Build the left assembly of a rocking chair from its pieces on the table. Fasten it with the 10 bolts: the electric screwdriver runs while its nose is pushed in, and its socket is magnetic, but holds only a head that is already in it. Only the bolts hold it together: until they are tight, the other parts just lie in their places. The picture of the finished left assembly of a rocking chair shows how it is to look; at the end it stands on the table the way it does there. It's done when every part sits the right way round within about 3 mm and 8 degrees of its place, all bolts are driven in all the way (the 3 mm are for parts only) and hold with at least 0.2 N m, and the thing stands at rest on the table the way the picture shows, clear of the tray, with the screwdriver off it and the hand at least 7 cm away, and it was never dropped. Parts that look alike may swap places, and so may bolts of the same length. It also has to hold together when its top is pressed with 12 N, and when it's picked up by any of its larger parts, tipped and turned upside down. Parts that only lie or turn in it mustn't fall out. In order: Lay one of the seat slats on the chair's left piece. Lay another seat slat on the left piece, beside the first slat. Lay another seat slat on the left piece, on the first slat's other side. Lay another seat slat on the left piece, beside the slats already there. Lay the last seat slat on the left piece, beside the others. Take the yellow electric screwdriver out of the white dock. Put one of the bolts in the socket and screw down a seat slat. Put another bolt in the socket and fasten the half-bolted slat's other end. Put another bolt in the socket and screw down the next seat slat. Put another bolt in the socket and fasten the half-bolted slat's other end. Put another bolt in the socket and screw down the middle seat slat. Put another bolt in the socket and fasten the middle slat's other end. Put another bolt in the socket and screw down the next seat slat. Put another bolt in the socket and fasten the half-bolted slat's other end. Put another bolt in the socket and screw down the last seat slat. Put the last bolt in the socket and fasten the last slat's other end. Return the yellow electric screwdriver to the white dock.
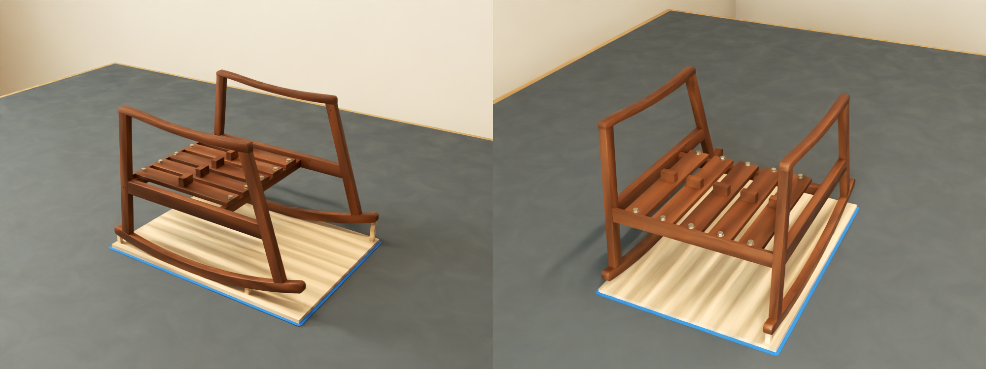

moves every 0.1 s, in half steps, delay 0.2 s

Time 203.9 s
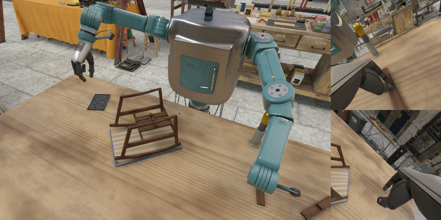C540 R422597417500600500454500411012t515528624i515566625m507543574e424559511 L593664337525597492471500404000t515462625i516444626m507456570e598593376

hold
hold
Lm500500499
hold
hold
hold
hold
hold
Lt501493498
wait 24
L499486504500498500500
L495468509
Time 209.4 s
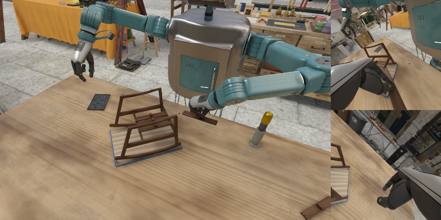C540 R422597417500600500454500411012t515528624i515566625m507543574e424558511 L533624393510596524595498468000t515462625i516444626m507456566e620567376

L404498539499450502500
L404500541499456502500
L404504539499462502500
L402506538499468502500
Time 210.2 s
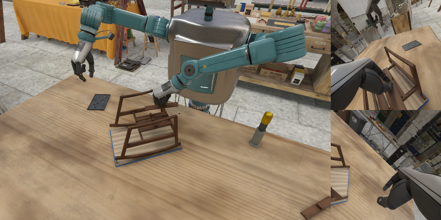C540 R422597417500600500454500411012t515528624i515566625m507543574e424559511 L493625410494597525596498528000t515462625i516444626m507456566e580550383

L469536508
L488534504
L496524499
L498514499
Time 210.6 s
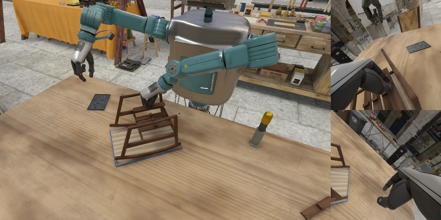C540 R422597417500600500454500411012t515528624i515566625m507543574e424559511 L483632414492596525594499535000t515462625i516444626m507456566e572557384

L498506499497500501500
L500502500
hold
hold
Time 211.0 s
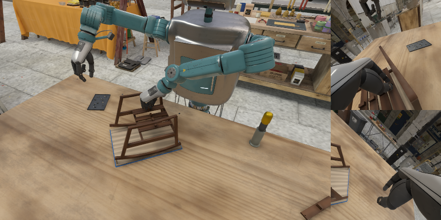C540 R422597417500600500454500411012t515528624i515566625m507543574e424559511 L483635414491597524594500535000t515462625i516444626m507456566e571559384

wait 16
L500502500
L502506501501498503500
L502510501503498503500
L500512500503498503500
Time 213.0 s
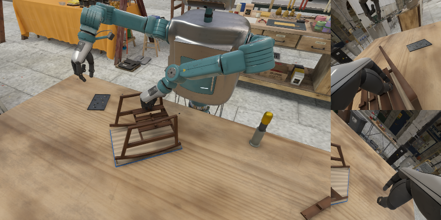C540 R422597417500600500454500411012t515528624i515566625m507543574e424559511 L483635414490597524593500536000t515462625i516444626m507456566e572559383

L500510500
L502508501
L502506501
L502504501
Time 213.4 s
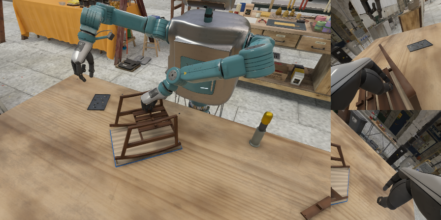C540 R422597417500600500454500411012t515528624i515566625m507543574e424559511 L483637414489596525593501537000t515462625i516444626m507456566e572562383

L502502501
L502502501
L502504501
hold
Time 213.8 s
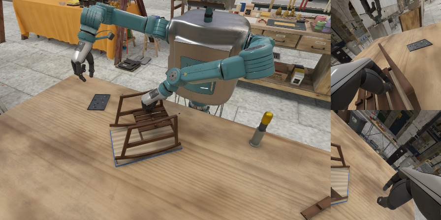C540 R422597417500600500454500411012t515528624i515566625m507543574e424559511 L484638414489596525593501537000t515462625i516444626m507456566e572563382

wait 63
Lt501495499i501507498
Lt500498500i500502500
Lt500501500i500499500
Lt500501500i500499500
Lt500502500i500499499
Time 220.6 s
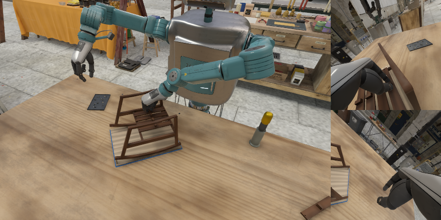C540 R422597417500600500454500411012t515528624i515566625m507543574e424559511 L484638415489596525593501537000t515463625i516443627m507456566e572563382

Lt500503500i499494500
Lt500506499i499491499m500500501
Lt500507499i499488499m500501504
Li499491498m500500506
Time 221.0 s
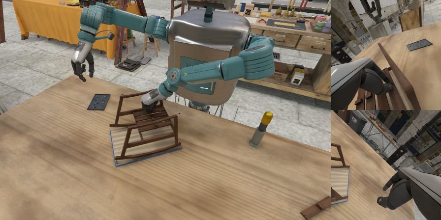C540 R422597417500600500454500411012t515528624i515566625m507543574e424559511 L484638414489596525593501537002t515465625i515441627m507456566e572563382

Lt500501500i500496497m500500502
Lt500503500i500498498m500500502
Li500501500m500500502
hold
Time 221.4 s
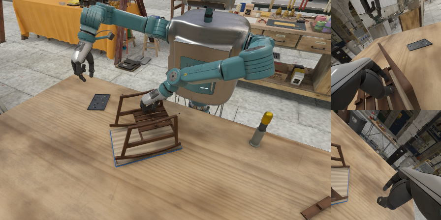C540 R422597417500600500454500411012t515528624i515566625m507543574e424559511 L484638415489596525593501537011t515471624i515434624m507456571e572563382

L500498500t500502501m499500502
L500492500
L502474501m500500501
L504454501t500499500m500500501
L507428498e517438511
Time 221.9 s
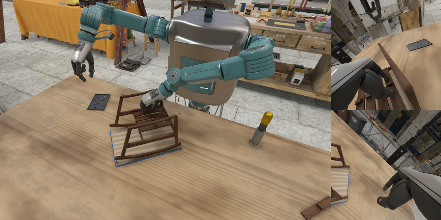C540 R422597417500600500454500411012t515528624i515566625m507543574e424559511 L484637415489596525593501537013t515473625i515434625m506457573e573561382

Re500500500 L514410492498500499500
L541424475496500499500
L572458456497500497500
L585474444497500497500e595474486
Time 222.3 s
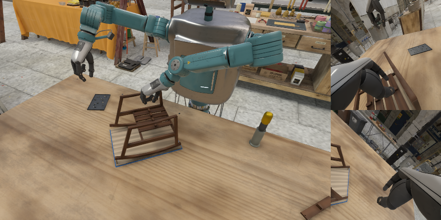C540 R422597417500600500454500411012t515528624i515566625m507543574e424559511 L486622414489596524593502537012t515472625i515434625m506457574e580549383

Re500500500 L589484446496500499500
L588490447494500498500
L589494446495500496500t500499500
L591498444495500496500t500495499i500502500
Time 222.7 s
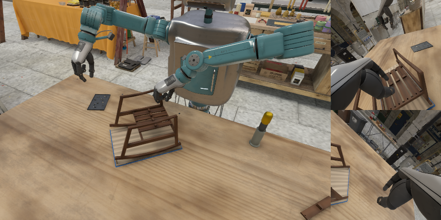C540 R422597417500600500454500411012t515528624i515566625m507543574e424559511 L504616402489597521593502537012t515472625i515434625m506457574e600545381

L590496442495500496500t500490497i501507498m500500497
L592498442493500495500t500501500i500501501m500499500e595510514
L592500442491500495500t500504501m500500501
L589504444491498495500
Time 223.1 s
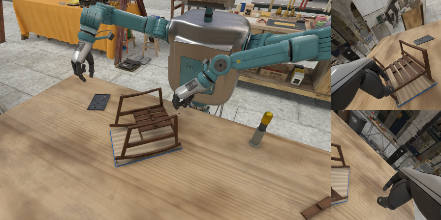C540 R422597417500600500454500411012t515528624i515566625m507543574e424559511 L523615390491598517593501537004t515466623i516438624m506457573e622547382

L589506444491498495500i500499500e590544523
L591506444491500495500
L594506443491500495500
L591508444489500494500
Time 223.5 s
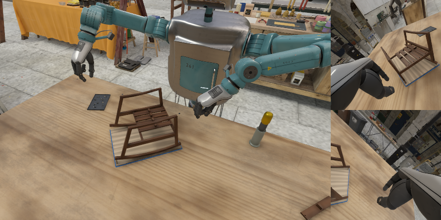C540 R422597417500600500454500411012t515528624i515566625m507543574e424560510 L543616378494599511593501538010t515471625i515435626m506457574e641556387

L589514444489500494500
L589516446489498494500
L589518446489498494500
L589520446489500494500
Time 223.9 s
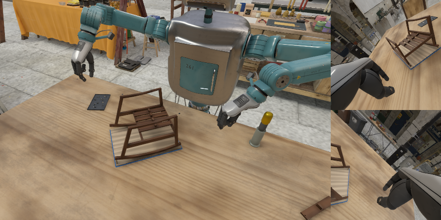C540 R422597417500600500454500411012t515528624i515566625m507543574e424560510 L562618365497600504593501538011t515472625i515435626m506457574e656565395

L589522446491500495500
L587524445491500495500
L584528446491500495500
L586530447491498495500
